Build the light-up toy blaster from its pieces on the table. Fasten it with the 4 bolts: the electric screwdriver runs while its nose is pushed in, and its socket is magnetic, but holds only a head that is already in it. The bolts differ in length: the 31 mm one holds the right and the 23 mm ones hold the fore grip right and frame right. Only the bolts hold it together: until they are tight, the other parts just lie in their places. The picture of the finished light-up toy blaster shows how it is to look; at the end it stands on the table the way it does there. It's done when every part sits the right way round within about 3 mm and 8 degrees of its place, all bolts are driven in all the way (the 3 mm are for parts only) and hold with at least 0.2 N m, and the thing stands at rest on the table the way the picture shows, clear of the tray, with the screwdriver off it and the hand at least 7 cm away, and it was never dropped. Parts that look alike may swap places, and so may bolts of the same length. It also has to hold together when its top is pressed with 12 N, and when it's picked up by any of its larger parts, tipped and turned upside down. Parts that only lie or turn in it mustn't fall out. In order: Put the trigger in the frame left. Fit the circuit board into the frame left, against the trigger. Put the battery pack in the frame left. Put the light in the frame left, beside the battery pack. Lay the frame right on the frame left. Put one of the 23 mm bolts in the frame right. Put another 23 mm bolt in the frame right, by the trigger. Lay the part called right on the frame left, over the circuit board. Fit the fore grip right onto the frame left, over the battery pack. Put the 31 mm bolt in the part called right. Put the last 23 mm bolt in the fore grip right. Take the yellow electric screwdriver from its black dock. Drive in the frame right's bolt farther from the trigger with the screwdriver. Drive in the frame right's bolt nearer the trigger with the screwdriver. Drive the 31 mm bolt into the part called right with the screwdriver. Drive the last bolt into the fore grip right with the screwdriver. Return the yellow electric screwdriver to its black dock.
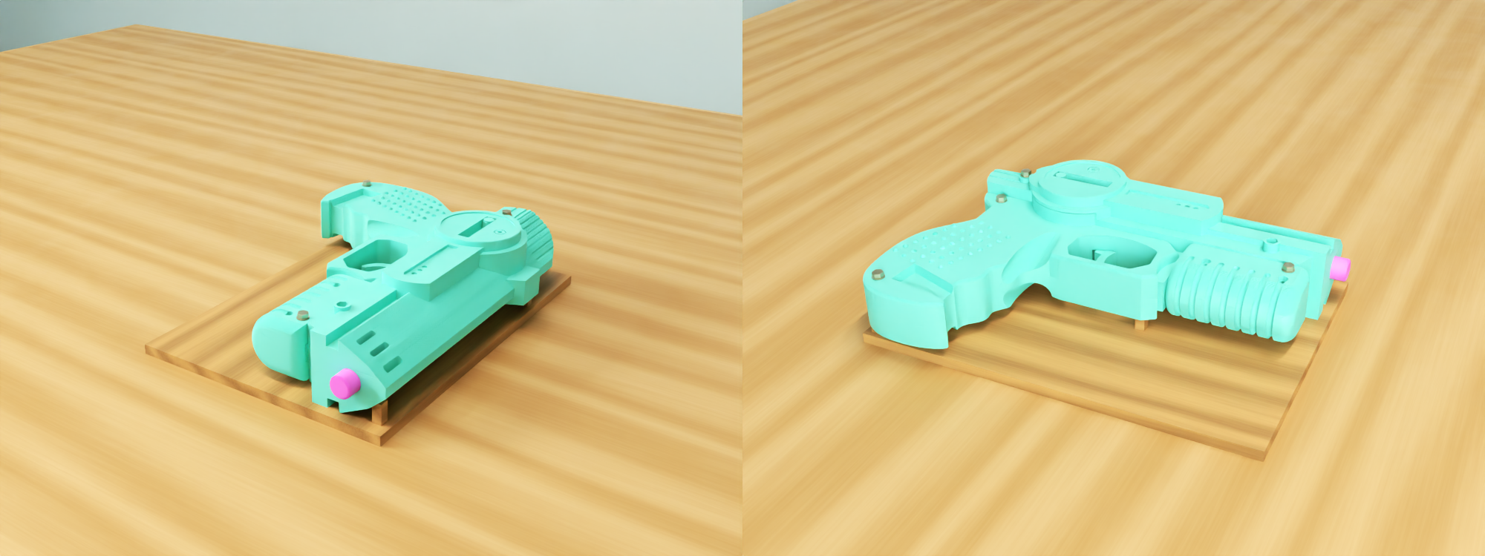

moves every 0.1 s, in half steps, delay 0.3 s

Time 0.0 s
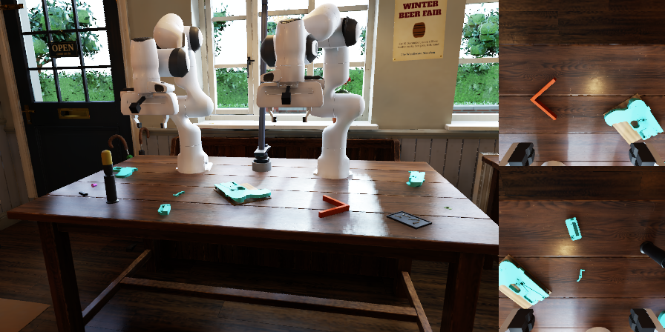C515 R413542550500600500402500521080e421457665 L530535516500600500402500521080e584461621

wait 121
R502506503 L496504505
R504518509503498500500 L493510513503498500500
R508536517506494501500 L482518529503496500500
R509556526506490501500 L471528545504494499500
R514574537508488501492 L457538563506492501500
R517588545510486500500 L453548574508490501500
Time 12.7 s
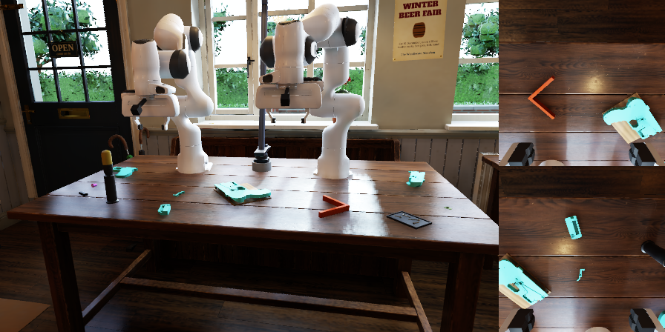C515 R414545551500600502402500520080e421457665 L529537518500600501402500520080e584461622

R519596548510484500484 L451552578508488501496
R520600550513484500500 L450556579510488500500
R525600549513484500497 L448556580510490500485
R525600549512486499500 L448554583508490501500
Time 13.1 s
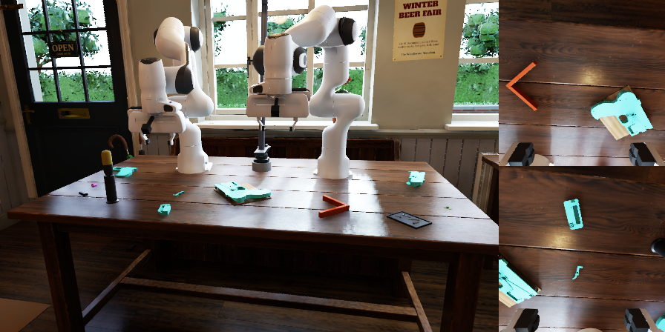C515 R418564560499600509400498509063e421458662 L519547534499600506401498512080e583459626

R522598551512486499500 L448554583508490501489
R519600551512484499500 L450558583510488500500
R518592547510486500500 L452560582510488500496
R517582542510488500500 L449556582510490500500
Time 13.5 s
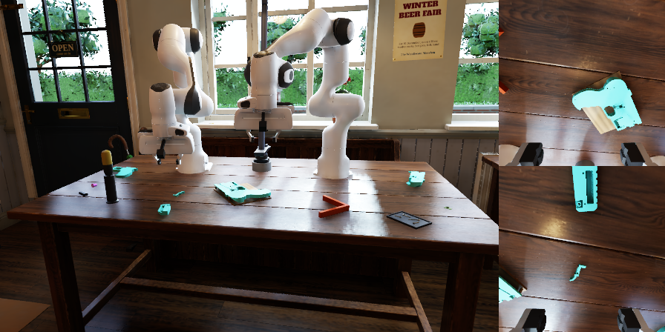C515 R422582569498599517400498499060e421460657 L509557549498599512400498505058e581459627

R514562532507490500500 L448554580509490498500
R511544524506492498500 L448554583509490498500
R506524511 L454552581507490500500
R502512506 L458546570508490501500
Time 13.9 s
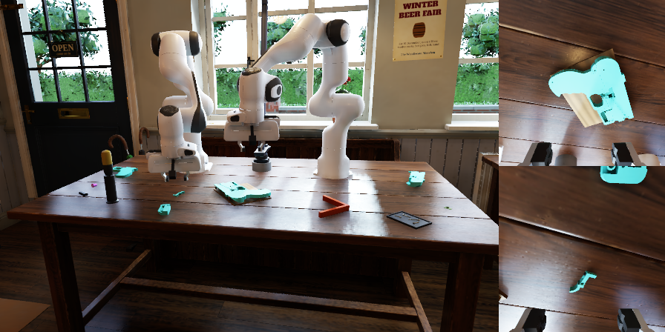C515 R426601579496597525401499489060e421465648 L499569566497598518400498496050e577460627

L467536553506494501500
L478526534504496499500
L487514520503498500500
hold
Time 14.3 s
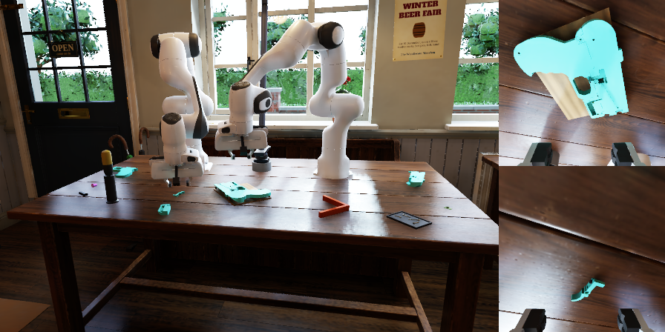C515 R427606581497596526401500486060e422467645 L489581583497597524401500488050e571463625

hold
hold
hold
L500500500
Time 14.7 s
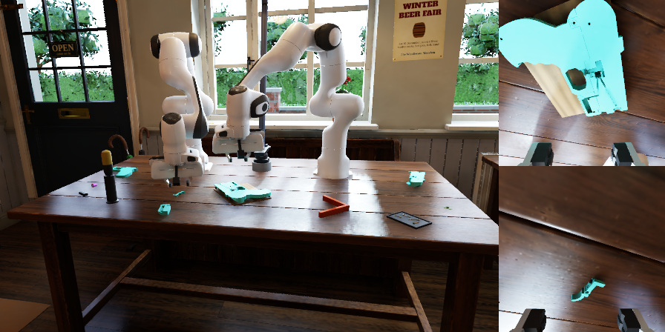C515 R427605581497597526401500486060e422467645 L487582586496597525401500487050e570464625

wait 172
R500500500500500500490
R499502506500506500500
R497506512498514501470
R494512522497526502500
R492514532494536502484
R489516539494542502500
R489516539496542501500
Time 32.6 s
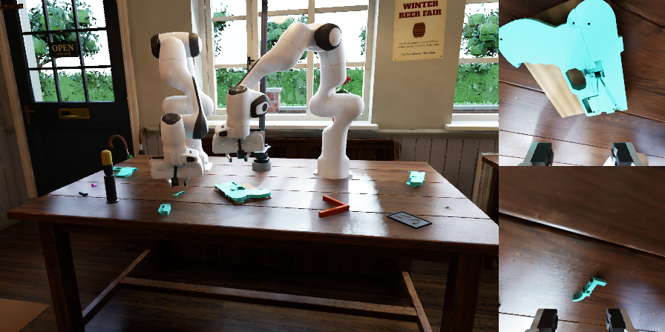C515 R426606583498597525400500493033e421467645 L487582586496597525401500487050e570464625

R493514530497532500500
R496508521498522501500
R497504510
R498500504500504500500
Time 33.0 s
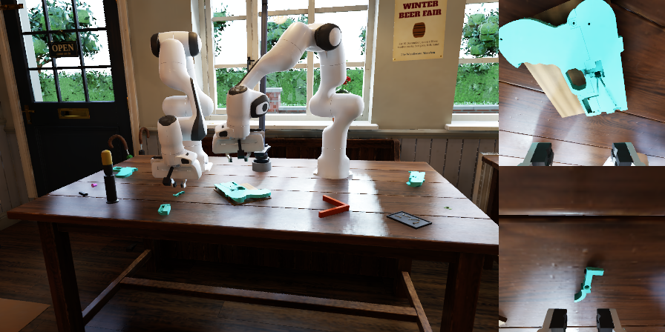C515 R424610591504598521403499525025e421465647 L487582585496597525401500487050e570464625

hold
R500500500
hold
hold
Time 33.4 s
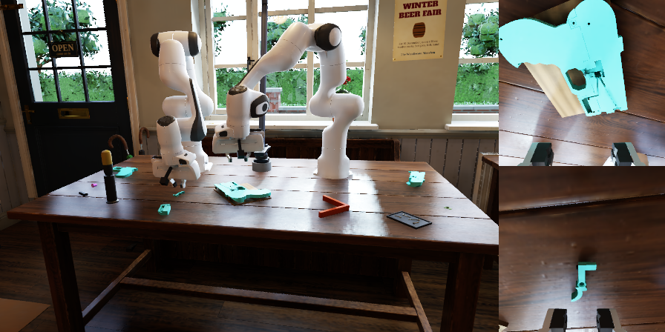C515 R424610593505598521405499530025e421465648 L487582586496597525401500487050e570464625

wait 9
R500504500
R501510502
R501518504
R502522506
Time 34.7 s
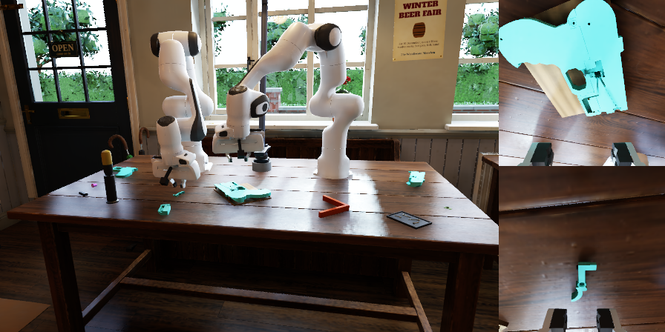C515 R424610592505598521405499530025e421465647 L487582586496597525401500487050e570464625

R502524506502500499500
R502524503
R500520503
R500514503
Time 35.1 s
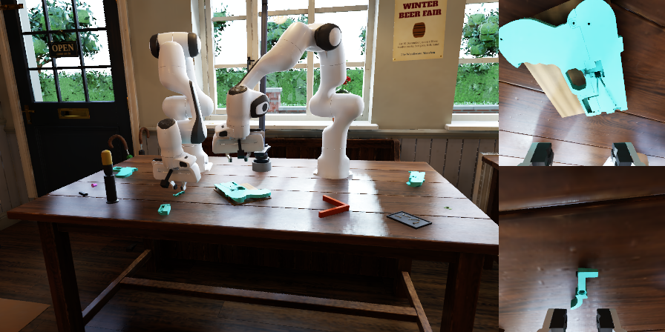C515 R424614593505598521405499530025e420467644 L487582586496597525401500487050e570464625

R500506500
R500504500
R500502500
hold
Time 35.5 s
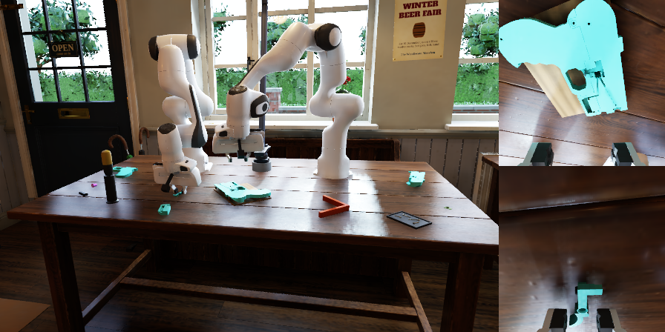C515 R424618594506597522405499530025e420469641 L487582586496597525401500487050e570464625

hold
R500500500500500500475
hold
hold
hold
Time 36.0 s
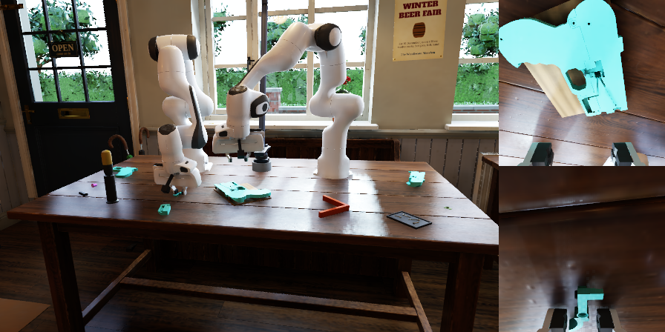C515 R424618594506597522405499530025e420469641 L487582586496597525401500487050e570464625

hold
hold
hold
hold
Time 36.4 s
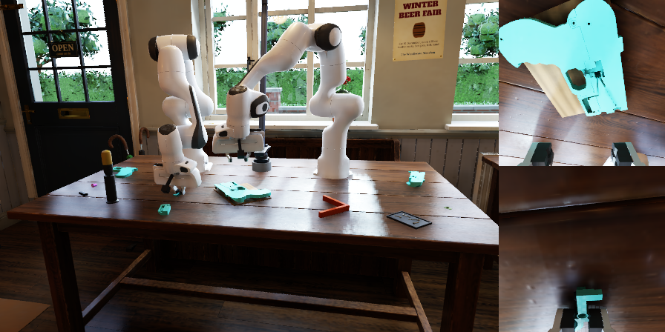C515 R424618594506597522405499530010e420469641 L487582586496597525401500487050e570464625

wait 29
R500494500 L498498501501502502500
R501486502 L497496502501506504500
R501474502 L491490504500510507500
R501462502500498497500 L486484508500516513500
R503452500500496493500 L482478509501522517500
R506450505501492484500 L480476510502528519500
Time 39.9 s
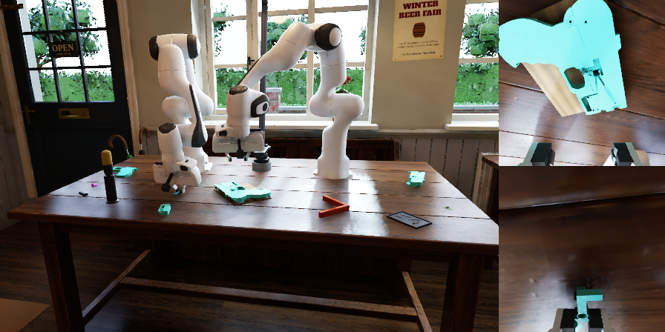C515 R425616594506597522405499530010e420469642 L486582586495596526401498490050e570463625

R512456509498488474500 L479472511500530520500
R516464508496484465500 L479472511499528521500
R519470511494482459500 L479472511500528523500
R521470514493480455500 L479474511500528523497
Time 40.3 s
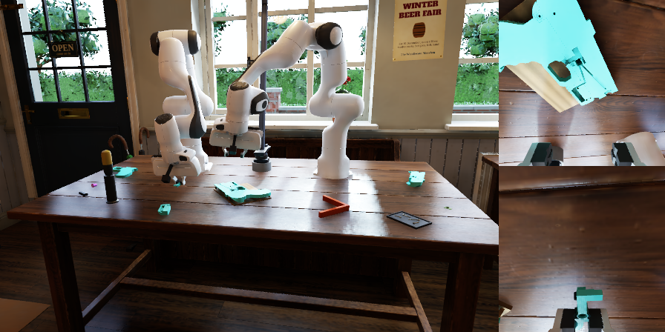C515 R426607595512597521404507526010e420463651 L482577588488595528401485507050e571462627

R522468516491478452500 L477472510499528521507
R525466513487478450500 L477474513497528522490
R525466513483480448500 L480472513497528522494
R525466513481482449500 L480472513497526522488
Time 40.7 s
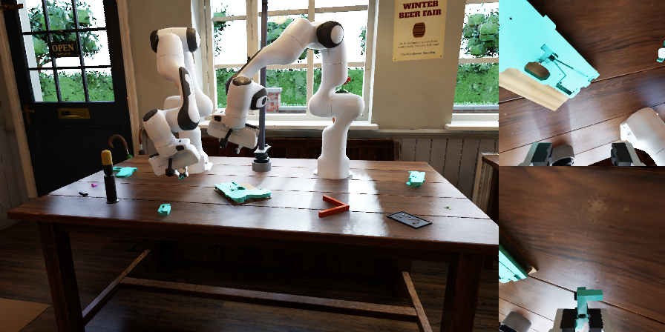C515 R430599598541589519409541508010e418460659 L477571591478592531410468530047e573461629

R524466515478484449500 L479470511495526524500
R524466515477486450500 L475472514493526523492
R521466514474488449500 L477472513493526523500
R521468514474490449500 L477472510493526523500
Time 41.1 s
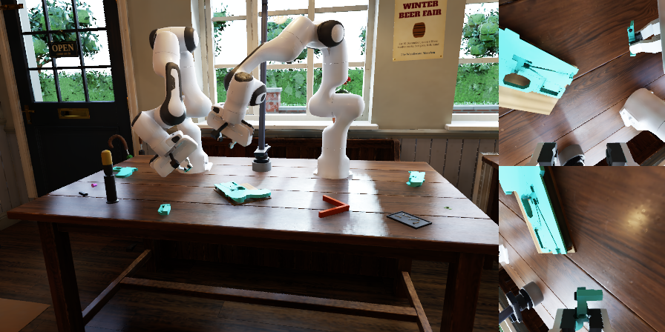C515 R436592601569571516430570488010e416459661 L473565593469589534425455549036e575460631

R521468514471492449500 L477472510493526523500
R522468516470494450500 L479474511493526523500
R521466514468496452500 L479474511491524524500
R521466514468500452500 L480472513491524524500
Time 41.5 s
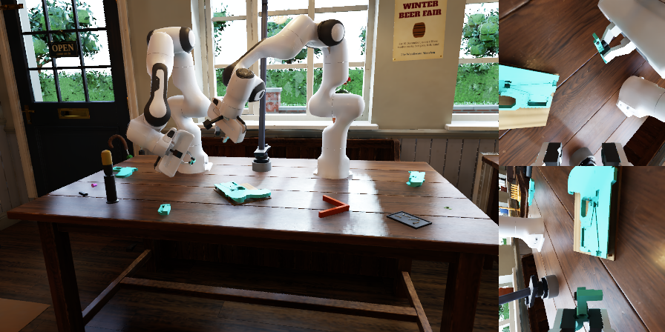C515 R440586603587549511456585470010e413459661 L468559596461585535442448563033e575459633

R521466514468502452500 L478472514490524523500
R521466514466506453500 L479474511488522524500
R520464513465508454500 L475484514490520523500
R520464513466510456500 L474496515493516518500
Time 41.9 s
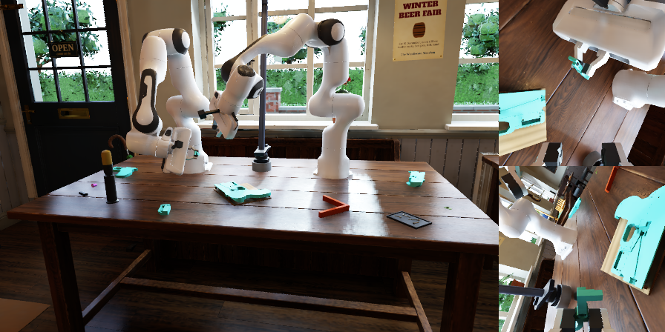C515 R445578606598519505486584448010e408461658 L464554598454580538465444575033e576459634

R517468512470512457500 L474510515496510511500
R514472512474512462500 L478518514498506507500
R510480510480510470500 L484520512498502504500
R508486507486508478500 L487516510
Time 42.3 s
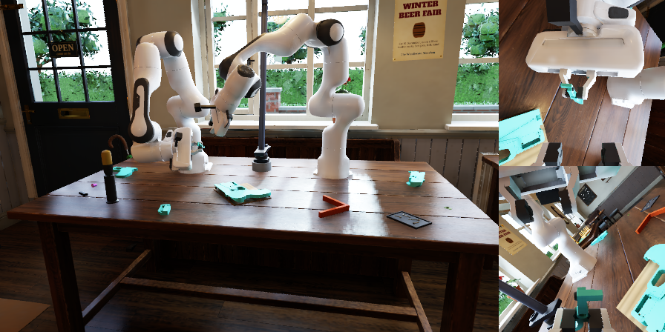C515 R449571609599487498507569428010e402465653 L459551601448576539484446583033e576459635

R502492503493504488500 L492510506
hold
R500500500
hold
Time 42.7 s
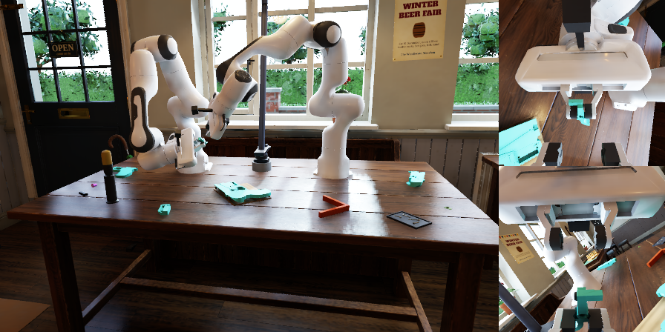C515 R451567610595468494514556418010e396470648 L455555604446575539487447584033e573460632

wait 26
L497504502
L492508506502500499500
L487514510
L486518511
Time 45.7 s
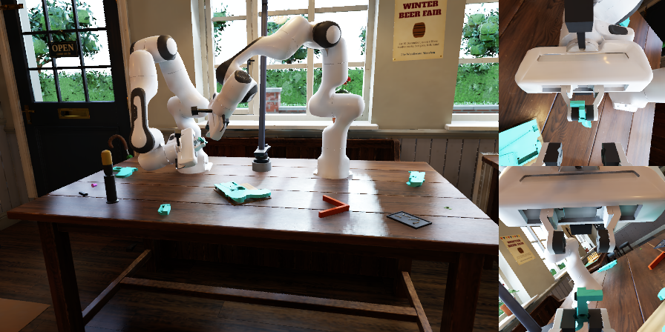C515 R451566610594468494514556418010e396470647 L455555604446575539487447584033e573460632

L484522512502498499500
L483524511
L486520508
L489514509
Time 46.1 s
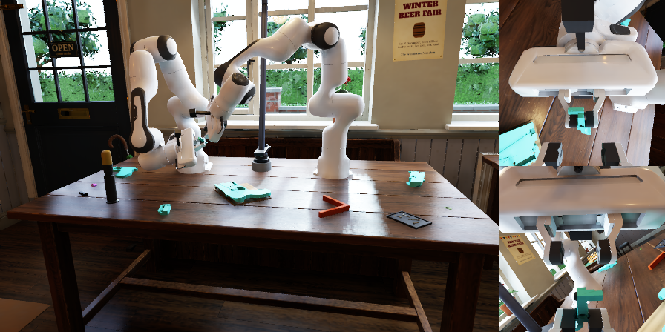C515 R451566610594468494514556418010e396470648 L453558605447575540486446583033e571462630

L492508506
L495506504
hold
hold
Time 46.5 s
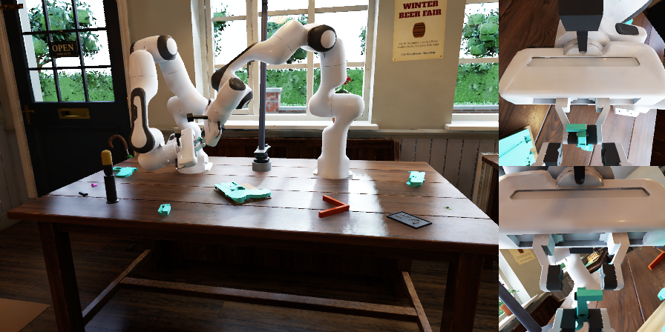C515 R451566610594468494514556418010e396470648 L450562607447575540485446583033e568464627

L501500502500500500467
hold
hold
hold
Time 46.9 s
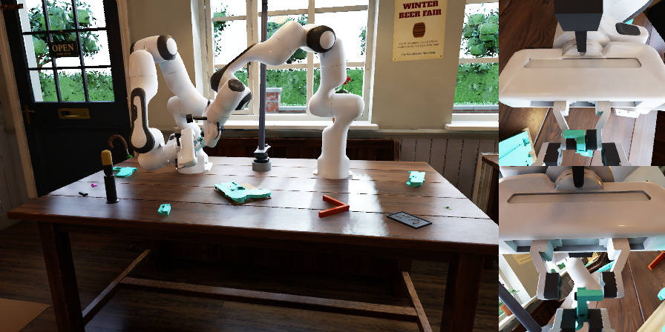C515 R451566610594468494514556418010e396470648 L449563608447575540485446583033e567464627

hold
hold
hold
hold
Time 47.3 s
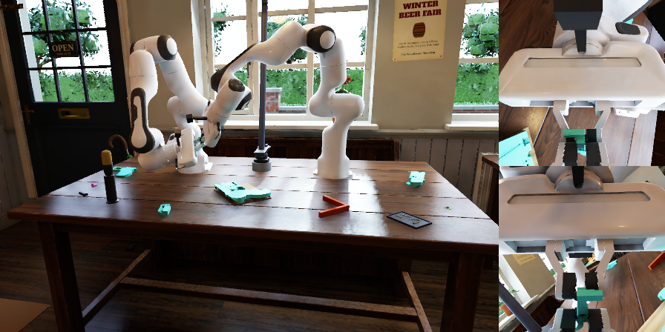C515 R451566610594467494514556418010e396470647 L449563608447575540485446583007e567464627

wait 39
R500500500500500500508
hold
R500500500500500500515
R500502500500500500507
hold
hold
hold
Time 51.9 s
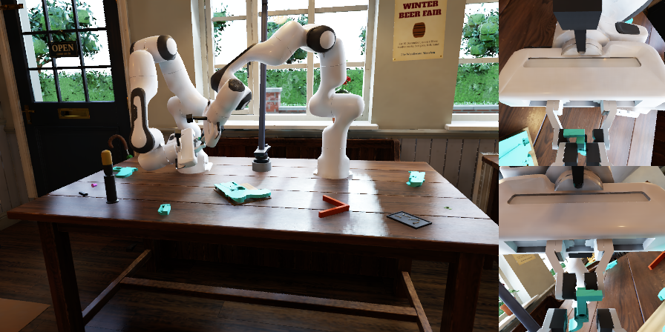C515 R451566610594467494514556418021e396470647 L449563608447575540485446583007e567464627

R496500501
R490502503
R481506502 L500500497
R474508499500500500505 L500502497499500498500
R472514493504500502500 L508510494498500491500
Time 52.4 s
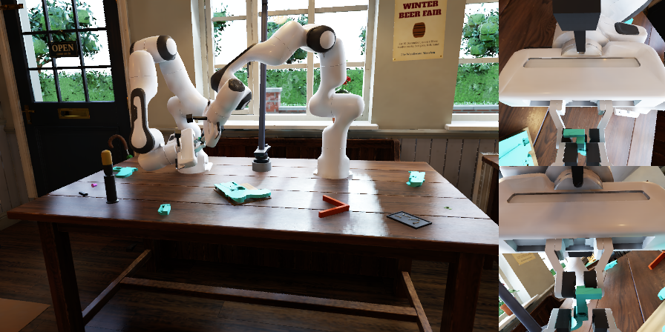C515 R451567611594467494515556418017e395471647 L449563608447575540485446583007e567464627

R476520485512500503500 L518520491498502484500
R488526471523498507500 L530534480497502472500
R502530456533498510500 L542548473495502461500
R514534446541500511500 L556562465492502453500
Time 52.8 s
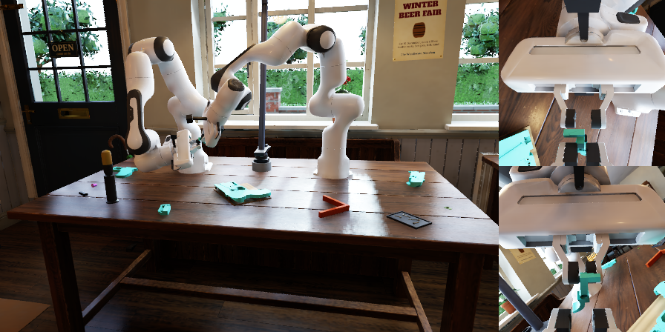C515 R446569610595468493514558420022e392473646 L450564607450577539483447583007e567464626

R522538440547500512500 L562570460491502449500
R527538437550502512500 L566572457489502446500
R529536435551504514503 L568570453487502444500
R525534441547504512500 L568570453485502444500
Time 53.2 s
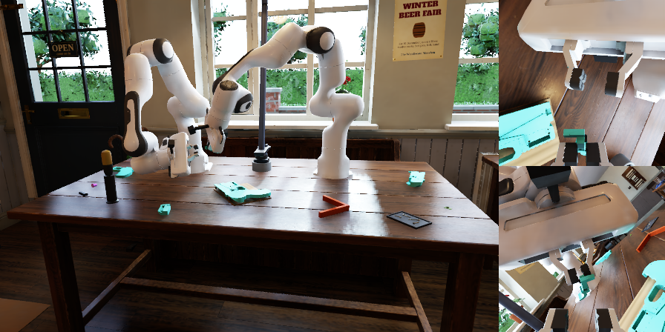C515 R446576600597477488510577438022e394475643 L460575601475590536470457586007e563467623

R520528450540504510495 L566570455485502444500
R515522463530506507500 L556568462485502451500
R511514474519504505500 L544566466488502461500
R506508485511502504500 L529556478492502473500
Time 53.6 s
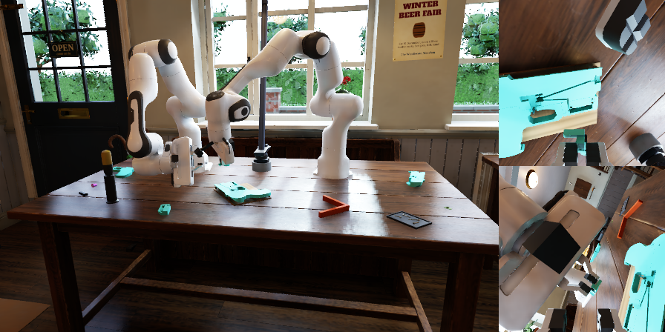C515 R451583588598491481503595468025e398476639 L474590591513595527458480589007e555474619

L516544488495502484500
L506528495497502492500
L502520499
L498510501
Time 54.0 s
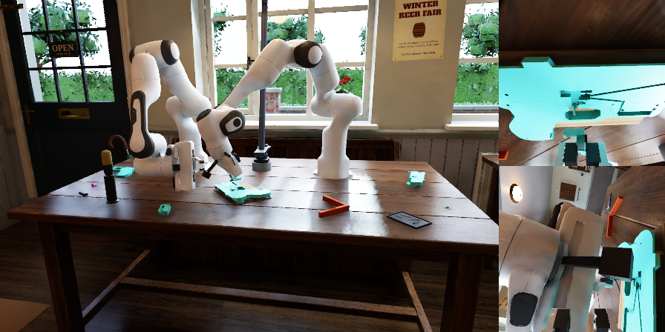C515 R453586583598496479500598481019e399476638 L483602585536591521456497590007e549481616

hold
L498500501
hold
hold
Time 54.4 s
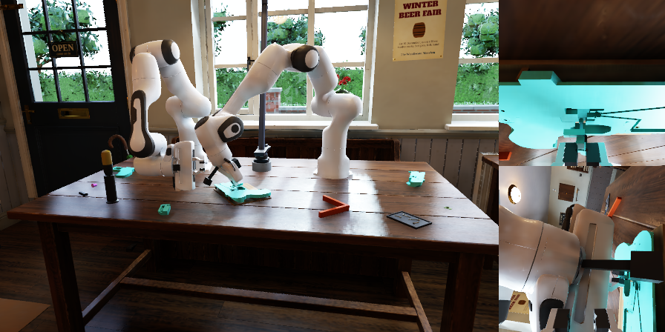C515 R453586583598497478499598481019e399476638 L483606584539590519457500590007e547483615

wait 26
L500502500
hold
L500504497
L499506498
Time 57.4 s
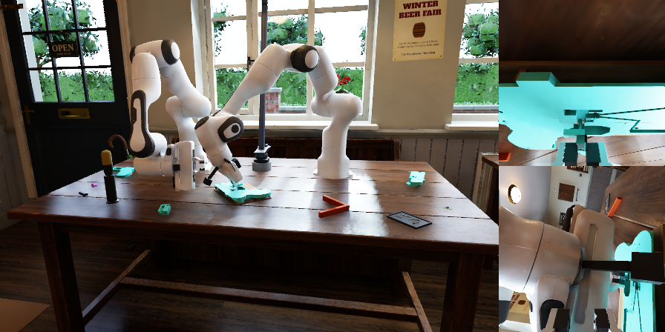C515 R453586583598497478499598481019e399476638 L483606584539590519457500590007e547483615

L500510500
L498510501
L500510500
L500510500
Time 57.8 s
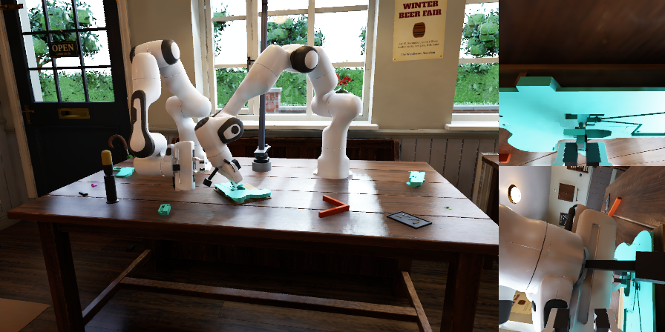C515 R453586583598497478499598481019e399476638 L483607584539590519456500590007e547484614

L500508500
L500506500
L500504500
L500504500
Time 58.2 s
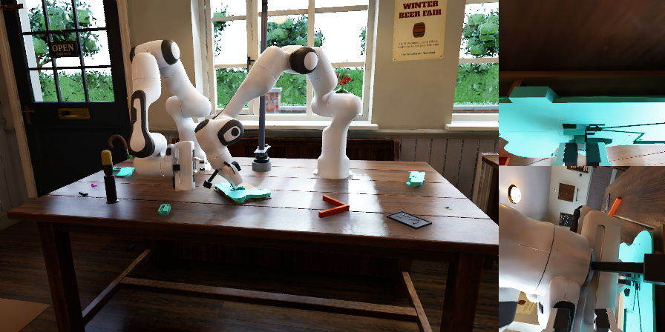C515 R453586583598497478499598481019e399476638 L483609584539590519457500590007e546485614

L500504500
hold
hold
hold
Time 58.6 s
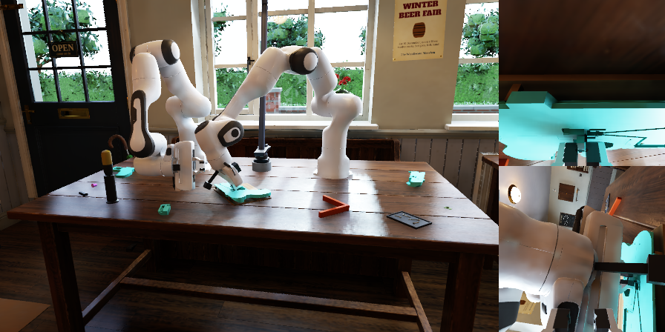C515 R453586583598497478499598481019e399476638 L483610584539590519457500590007e545486613

hold
hold
hold
hold
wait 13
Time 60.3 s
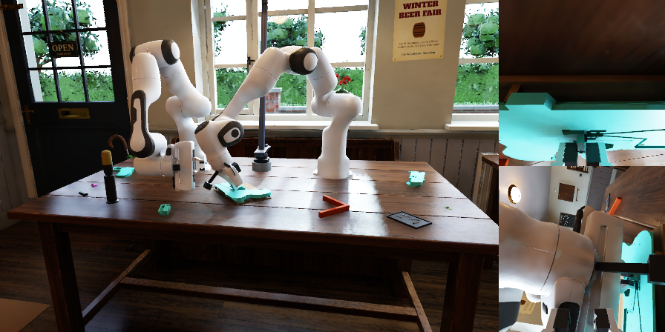C515 R453586583598497478499598481019e399476638 L483610584539590519457500590007e545486613

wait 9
L500504500
hold
hold
hold
hold
hold
